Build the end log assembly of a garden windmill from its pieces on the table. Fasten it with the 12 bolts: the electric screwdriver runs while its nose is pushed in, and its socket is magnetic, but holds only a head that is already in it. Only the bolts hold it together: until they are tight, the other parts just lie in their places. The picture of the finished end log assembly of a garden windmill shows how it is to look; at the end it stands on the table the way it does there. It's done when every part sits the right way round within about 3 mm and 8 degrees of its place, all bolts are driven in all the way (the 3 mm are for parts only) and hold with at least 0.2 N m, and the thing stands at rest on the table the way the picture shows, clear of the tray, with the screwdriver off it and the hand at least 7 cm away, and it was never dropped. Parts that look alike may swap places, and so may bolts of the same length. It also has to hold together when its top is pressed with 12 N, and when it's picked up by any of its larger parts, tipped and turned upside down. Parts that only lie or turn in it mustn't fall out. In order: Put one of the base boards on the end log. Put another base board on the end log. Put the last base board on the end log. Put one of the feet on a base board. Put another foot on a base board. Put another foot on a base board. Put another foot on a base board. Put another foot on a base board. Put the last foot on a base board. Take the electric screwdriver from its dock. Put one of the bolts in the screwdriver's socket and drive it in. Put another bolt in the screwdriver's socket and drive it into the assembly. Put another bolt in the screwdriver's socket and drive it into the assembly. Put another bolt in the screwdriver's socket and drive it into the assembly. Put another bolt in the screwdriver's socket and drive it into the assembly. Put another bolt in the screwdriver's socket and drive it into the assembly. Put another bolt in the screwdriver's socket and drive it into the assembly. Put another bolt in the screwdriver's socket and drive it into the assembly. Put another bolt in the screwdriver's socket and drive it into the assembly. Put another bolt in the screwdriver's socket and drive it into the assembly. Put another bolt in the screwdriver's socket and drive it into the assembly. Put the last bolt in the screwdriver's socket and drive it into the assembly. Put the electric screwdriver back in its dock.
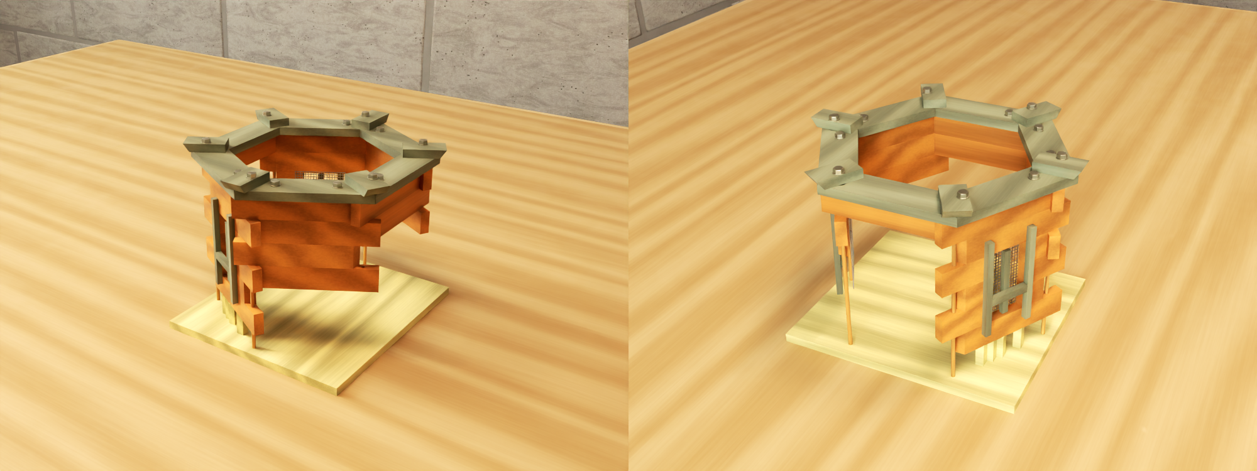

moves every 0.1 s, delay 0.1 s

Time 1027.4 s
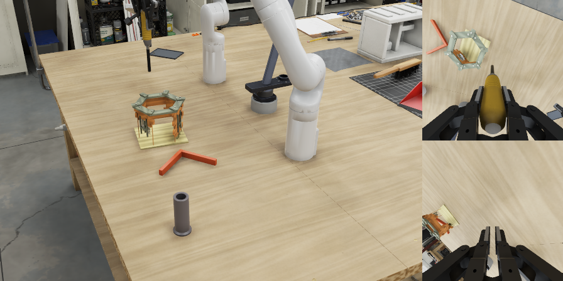C530 R434667735509585448533547582008e479541770 L446615634499600501434499575030e518546601

R497505539508525491500
R496506541508526492500
R496508541507526492500
R496509540506526493500
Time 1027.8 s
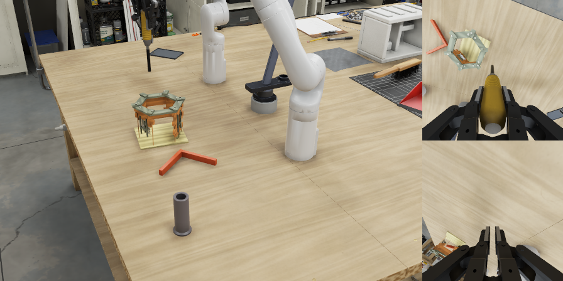C530 R433669752502590456567532567008e480539767 L446615634499600501434499575030e518546601

R497510539506526494500
R498510539506527494500
R497510540505527494500
R496511539504527495500e497505508
